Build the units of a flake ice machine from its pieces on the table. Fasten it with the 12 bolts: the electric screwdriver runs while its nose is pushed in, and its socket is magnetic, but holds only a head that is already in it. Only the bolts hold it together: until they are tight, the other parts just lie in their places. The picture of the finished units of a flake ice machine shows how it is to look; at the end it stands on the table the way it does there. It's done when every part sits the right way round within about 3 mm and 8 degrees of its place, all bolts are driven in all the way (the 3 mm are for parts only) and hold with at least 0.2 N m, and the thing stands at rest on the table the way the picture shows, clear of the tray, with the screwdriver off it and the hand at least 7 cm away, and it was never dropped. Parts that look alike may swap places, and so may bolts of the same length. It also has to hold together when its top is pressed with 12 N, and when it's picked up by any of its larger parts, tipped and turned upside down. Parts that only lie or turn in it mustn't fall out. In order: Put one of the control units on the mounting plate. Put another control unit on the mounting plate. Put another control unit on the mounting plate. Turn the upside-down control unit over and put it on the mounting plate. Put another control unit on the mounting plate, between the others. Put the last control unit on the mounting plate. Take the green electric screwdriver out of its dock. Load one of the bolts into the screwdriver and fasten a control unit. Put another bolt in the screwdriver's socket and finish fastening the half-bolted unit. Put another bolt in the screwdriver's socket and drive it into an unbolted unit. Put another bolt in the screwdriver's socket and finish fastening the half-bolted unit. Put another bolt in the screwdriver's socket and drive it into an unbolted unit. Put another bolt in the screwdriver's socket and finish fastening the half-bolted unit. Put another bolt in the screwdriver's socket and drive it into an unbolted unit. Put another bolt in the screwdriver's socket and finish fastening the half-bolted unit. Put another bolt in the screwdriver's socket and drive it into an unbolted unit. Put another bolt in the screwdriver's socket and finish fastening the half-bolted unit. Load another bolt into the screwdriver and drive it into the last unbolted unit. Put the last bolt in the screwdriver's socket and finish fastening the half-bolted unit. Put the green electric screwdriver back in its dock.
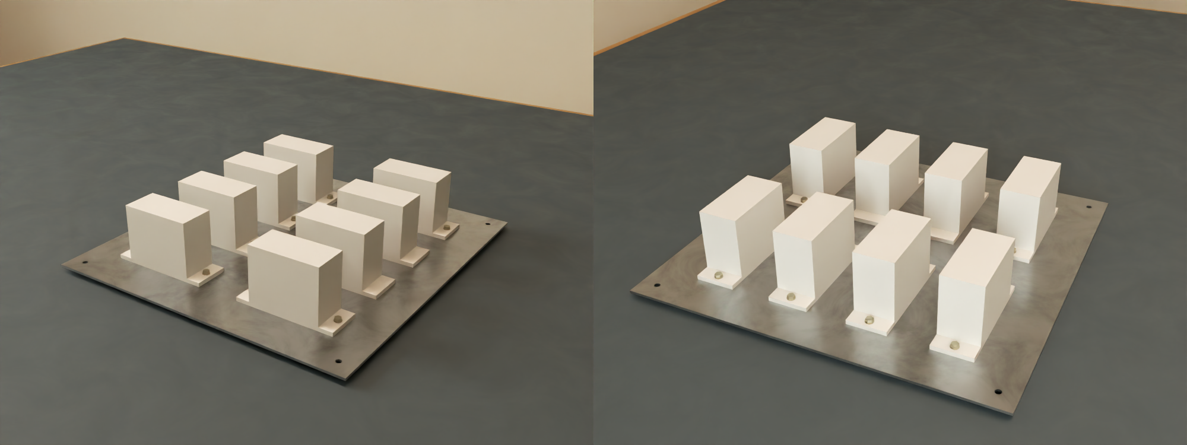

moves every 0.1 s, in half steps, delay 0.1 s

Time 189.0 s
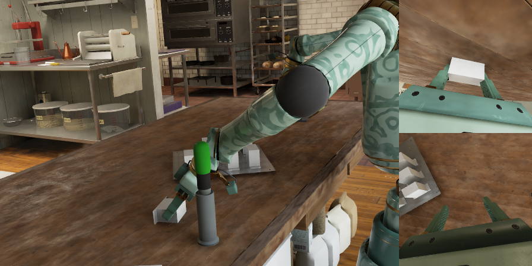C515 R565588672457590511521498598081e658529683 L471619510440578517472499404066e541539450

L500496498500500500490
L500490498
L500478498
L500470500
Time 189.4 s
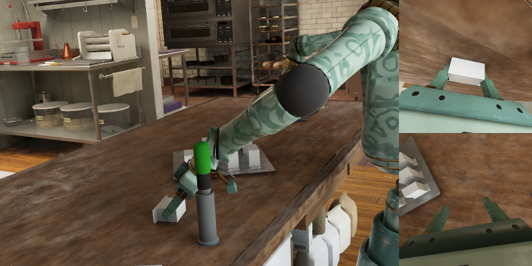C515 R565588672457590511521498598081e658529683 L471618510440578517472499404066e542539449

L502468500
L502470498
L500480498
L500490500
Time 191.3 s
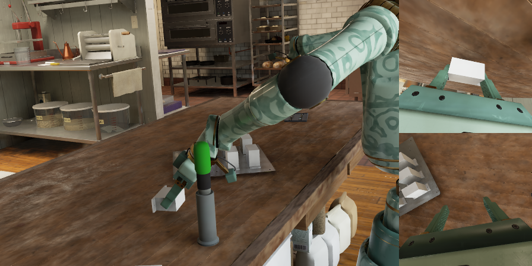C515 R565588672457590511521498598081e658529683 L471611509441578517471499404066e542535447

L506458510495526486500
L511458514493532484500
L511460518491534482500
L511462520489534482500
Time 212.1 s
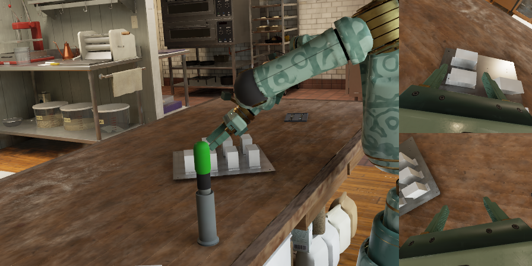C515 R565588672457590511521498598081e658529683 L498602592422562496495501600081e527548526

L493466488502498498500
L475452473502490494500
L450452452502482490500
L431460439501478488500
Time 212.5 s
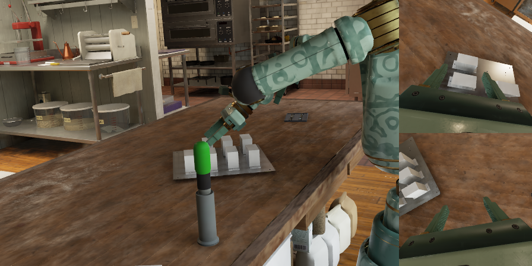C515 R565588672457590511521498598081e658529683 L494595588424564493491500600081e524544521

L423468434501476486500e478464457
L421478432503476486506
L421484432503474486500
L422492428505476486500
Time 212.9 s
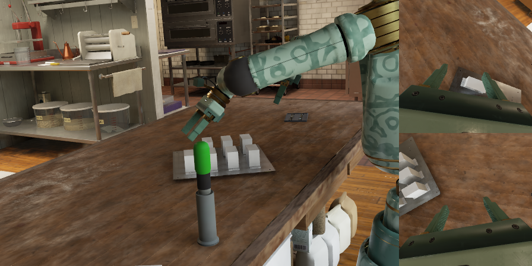C515 R565588672457590511521498598081e658529683 L480590576432571483476500597081e521539514

L422492422505476486500
L430494417505476486500
L436496417505476488500
L442498415507476488500
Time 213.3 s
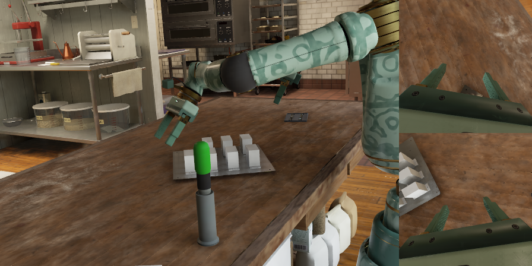C515 R565588672457590511521498598081e658529683 L464588560444579474458500591087e519536507

L442498413507476488500
L448498412508476490500
L454500410510476490500
L464504408510476490500
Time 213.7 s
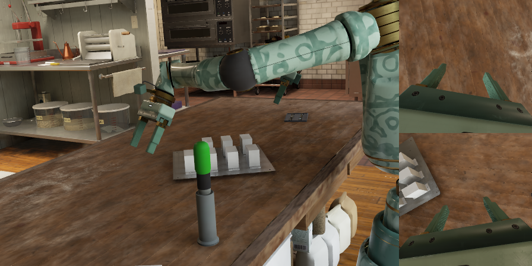C515 R565588672457590511521498598081e658529683 L451588541457585469443500582087e518534501

L471508403510476490500
L481510401510476490500
L489510396512476491500e504490456
L497510392512476491500
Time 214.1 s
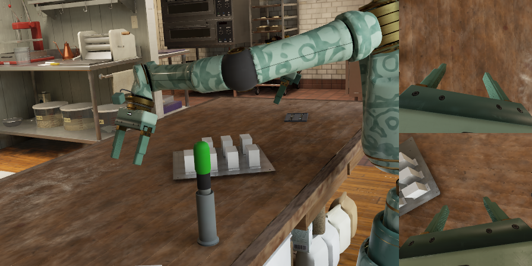C515 R565588672457590511521498598081e658529683 L444590521470590469429500570087e519533495

L503510394512476491500
L513512397512476491500
L523508403512476491500
L532508404512476493500
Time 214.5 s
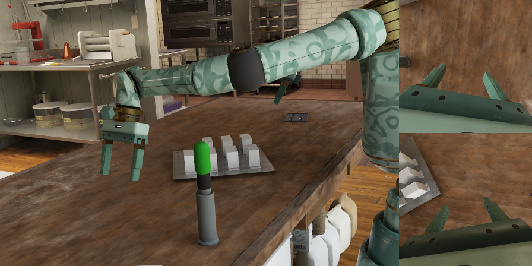C515 R565588672458590511521498598081e658529683 L445593499481594473417500556087e521532484

L535512404514476493500
L539514404514476493500
L542514406514476493500
L546512410514476493500
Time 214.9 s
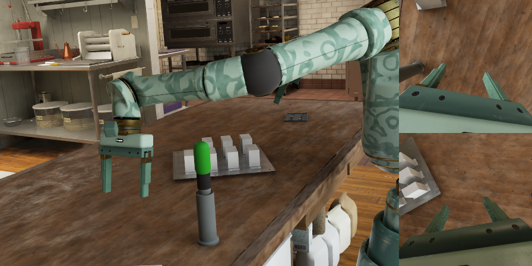C515 R565588672457590511521498598081e658529683 L452595478490597480409499541087e526532468

L552512409514476493500
L554512409514476495500
L552510409514476497500
L548508418514478497500
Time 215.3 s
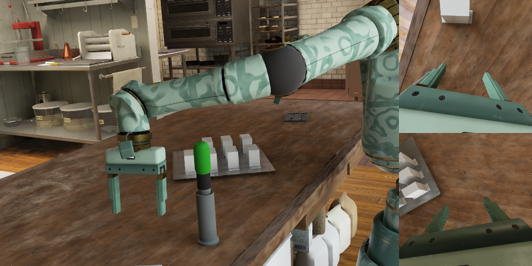C515 R565588672457590511521498598081e658529683 L462598459497599488403500524087e534530455

L545508430514480497500
L537508444510484498500
L528506457506488500500
L515502473504494500500
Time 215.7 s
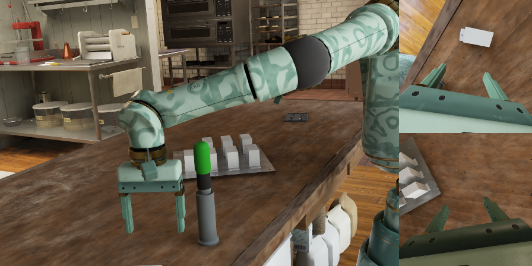C515 R565588672457590511521498598081e658529683 L471600444499600497400500509087e542526446

L507500488
hold
hold
hold
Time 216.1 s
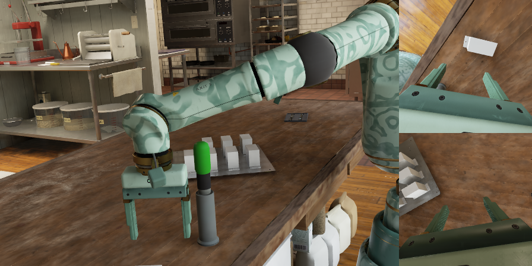C515 R565588672457590511521498598081e658529683 L474601440500600499400500506087e543525444

B500501500
B500509500
B499521501
B499530501
B499533501
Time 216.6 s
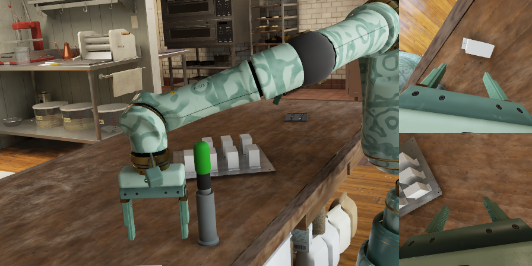C515 R563588669457590511521498598081e656529679 L472600437499600499400499506087e541525440

B500530501
L500498504500498500500 B500519500
L502496504
hold
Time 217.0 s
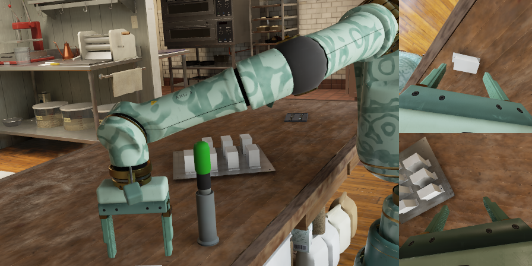C515 R556587658458590511521498598081e650529669 L465601425500600499400500505087e535525430

hold
hold
hold
hold
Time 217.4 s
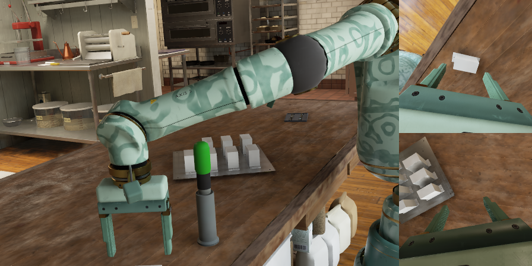C515 R556588658457590511521498598081e650529669 L466601426500600499400500505087e535525430

hold
hold
hold
hold
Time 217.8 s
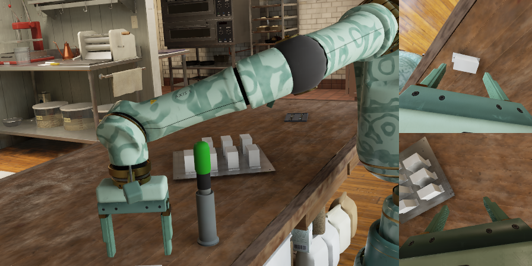C515 R556588658457590511521498598081e650529669 L466601426500600499400500505087e535525430

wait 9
L500500500
L500518500
L500540500
L502556500
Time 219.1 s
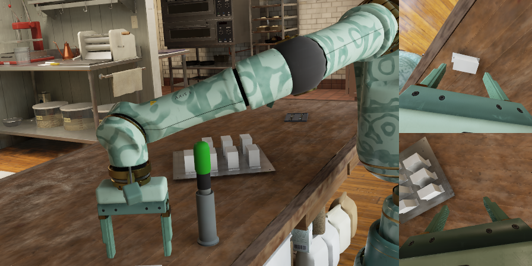C515 R556588658457590511521498598081e650529669 L466602426500600499400500505087e535526431

L502560502
L502552500
L500538500
L500522500
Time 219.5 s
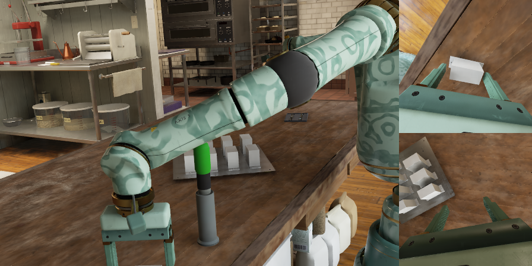C515 R556588658457590511521498598081e650529669 L466614426500600499400500505087e532532434

hold
hold
L500498500500502500460
L500498500500502500460
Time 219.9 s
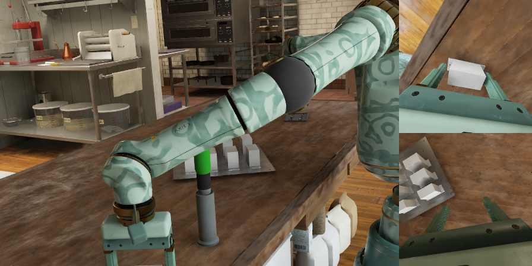C515 R556588658457590511521498598081e650529669 L466617426500600499400500505084e532534435

L500498500500500500460
L502498498500500500490
L502498498500500500490
L500496500500500500490
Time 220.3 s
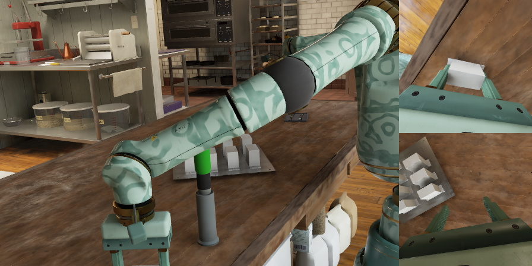C515 R556588658457590511521498598081e650529669 L466617426500600499400500506066e532534435

L500490500
L500480500
L500472500
L500470502
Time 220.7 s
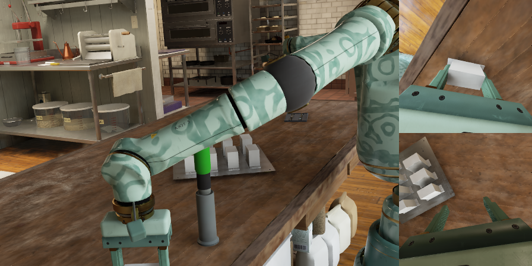C515 R556588658457590511521498598081e650529669 L466615426500600499400500506066e532533435

L500472500
L500482500
hold
hold
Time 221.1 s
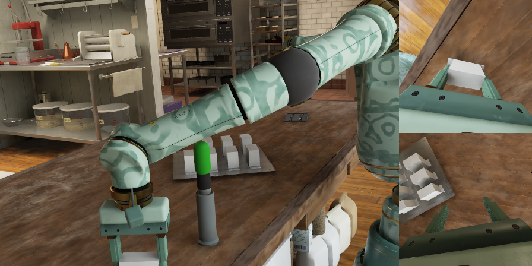C515 R556588658457590511521498598081e650529669 L465610426500600499400500506066e533530433

L502498500
hold
hold
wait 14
B503495494
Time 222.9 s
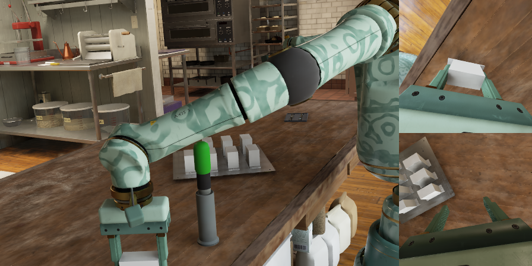C515 R556588658457590511521498598081e650529669 L466610426500600499400500506066e533530433

B507486483
B512476471
B517466461
B520458452
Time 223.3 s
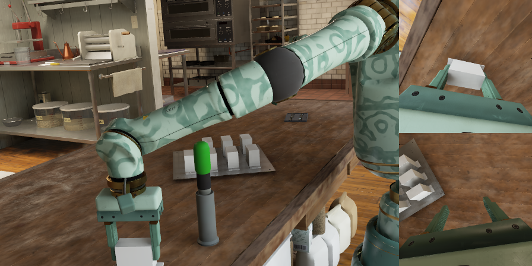C515 R567587674459590515529498596081e661529678 L459610450500600500401500514066e527530452

B522453446
B523452444
B523452444
L500498498 B522454447
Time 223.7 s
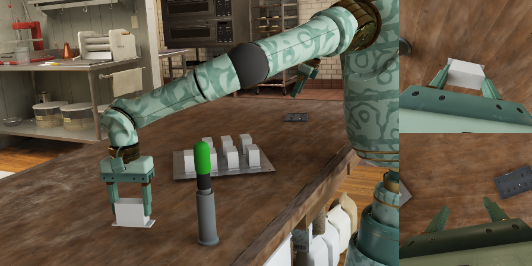C515 R591588702461590520542498591081e681529690 L452610495500600499404500528066e520530482

B519461456
B515470465
B510480476
B505491489
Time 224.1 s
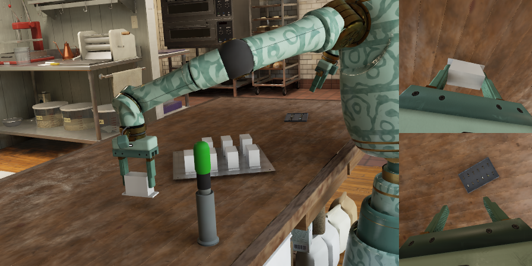C515 R614588723463590524553498585081e704529700 L451610535499600499408500539066e517530516

hold
hold
hold
hold
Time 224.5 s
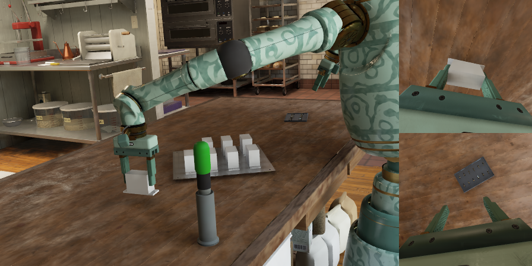C515 R616587724464590525554498584081e707529702 L450610537500600499408500540066e517530521

hold
hold
hold
hold
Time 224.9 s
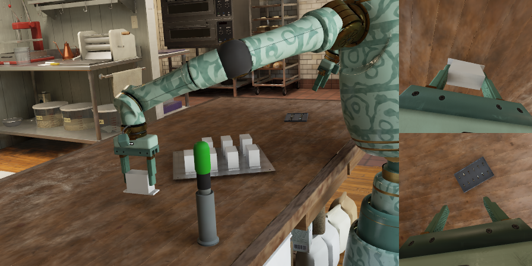C515 R616588724464590525554498584081e707529702 L451610537500600499408500540066e517530521

hold
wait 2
L502488500500502500500
L502464504500508500500
L505440514500516500500
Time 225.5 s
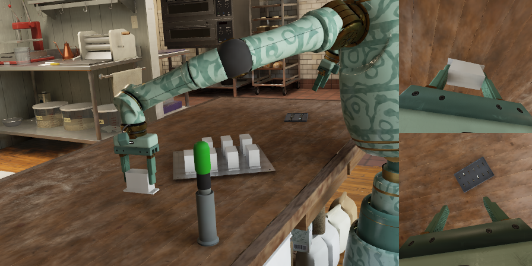C515 R616588724464590525554498584081e707529702 L451607538499600499409500542066e517528519

L510424532500524500500
L518420551500530500500
L527424569502530500500
L532434583502530498500
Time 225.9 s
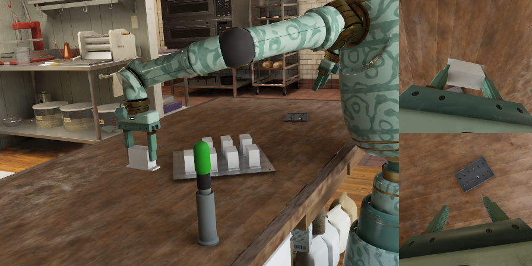C515 R616588724464590525554498584081e707529702 L454591548499600499419499559066e518522515

L534448592500532498500
L533462599500532498500
L533470597500532498500
L533478597502530500500
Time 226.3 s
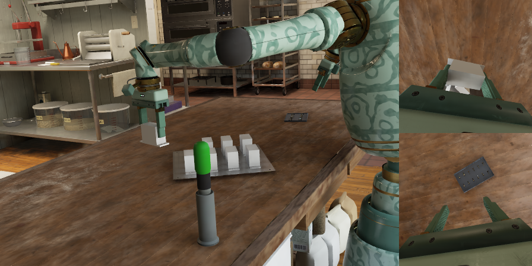C515 R616588724464590525554498584081e707529702 L461582567499600499436500576066e516523520

L537488596502530500500
L539496598500530500500
L539502600500532500500
L537512600500532500500
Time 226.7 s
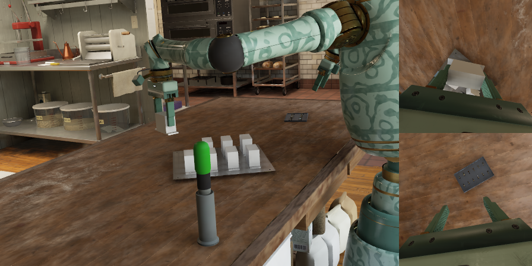C515 R616588724464590525554498584081e707529702 L469581588499600499455500589066e512528530

L535524596502530500500
L534534590502530500500e491524562
L532540587502530500500
L530548583500532500500
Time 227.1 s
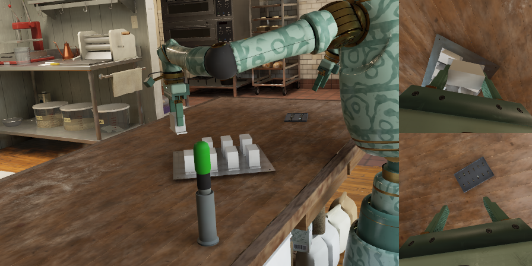C515 R616588724464590525554498584081e707529702 L475587606499600500473500596066e511533541

L528562579500530500500
L523572565502526500500
L514574543502516502500
L509568524
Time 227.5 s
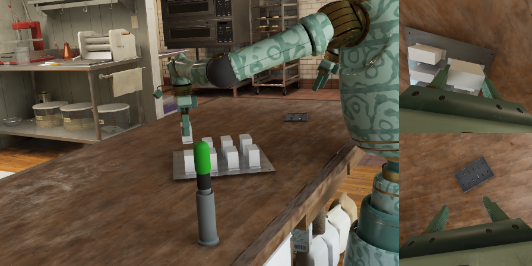C515 R616588724464590525554498584081e707529702 L481601621500600500493500600066e512541555

L505556512
L502540504500500500500
L500518498
hold
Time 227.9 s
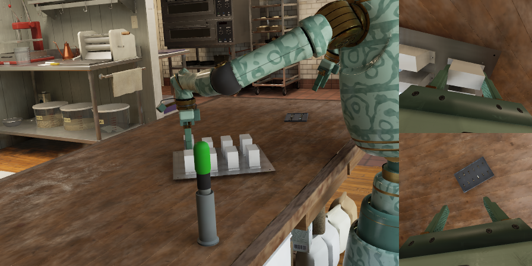C515 R616588724464590525554498584081e707529702 L482612624500600500495500600066e514546560

L500498498
hold
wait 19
L500500500
L496502500
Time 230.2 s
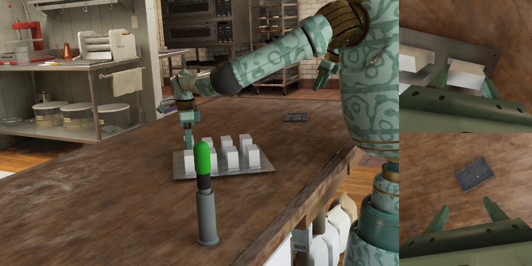C515 R616588724464590525554498584081e707529702 L482612624500600500495500600066e514547560

L494506502
L494506502
L496506500
L498504500
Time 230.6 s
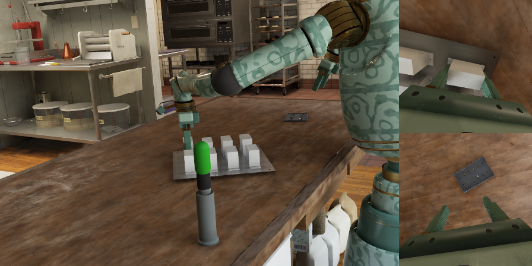C515 R616588724464590525554498584081e707529702 L480613624500600500495500600066e515547562

L500504500
L502504500
L502502500
L502502500
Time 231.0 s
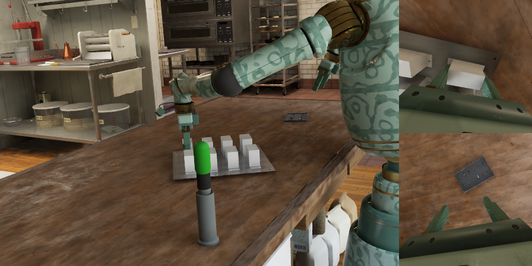C515 R616588724464590525554498584081e707529702 L480614624500600500495500600066e515548562

L502502500
hold
L500504500
L500504498
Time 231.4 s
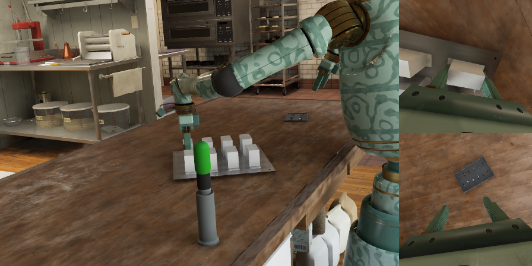C515 R616588724464590525554498584081e707529702 L480615624500600500495500600066e515548562

L500498500
hold
hold
hold
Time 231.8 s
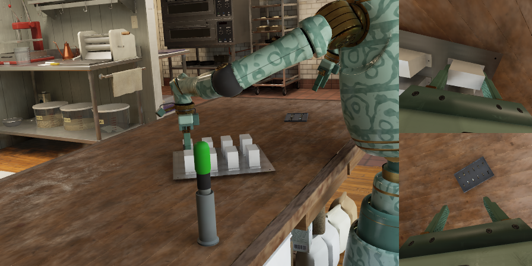C515 R616588724464590525554498584081e707529702 L480615624500600500495500600066e515548562

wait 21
L502498500500500502500
hold
hold
hold
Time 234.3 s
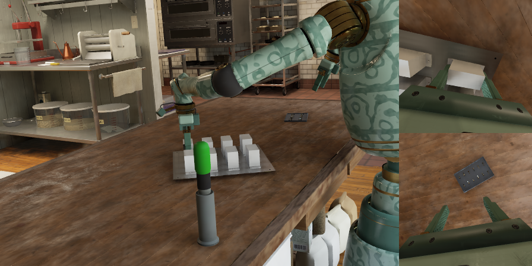C515 R616588724464590525554498584081e707529702 L481615624499600500495500600066e515548562

L502500500
hold
L502502500
hold
L500504500
hold
L500498500
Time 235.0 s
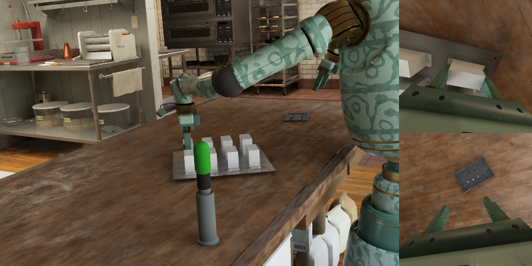C515 R616588724464590525554498584081e707529702 L481615624499600500495500600066e515548562

hold
hold
hold
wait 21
L502500500500500500515
